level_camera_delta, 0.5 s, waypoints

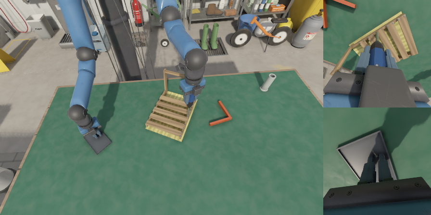R -412 786 387, 1 100 0, 82 -1 57, 12. L 95 580 453, -1 100 1, -91 0 -41, 34. Base. Camera 802, -5 81 58, 100 6 0

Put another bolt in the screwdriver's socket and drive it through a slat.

R500487500500504500502 L500499500500500500489 B500500500
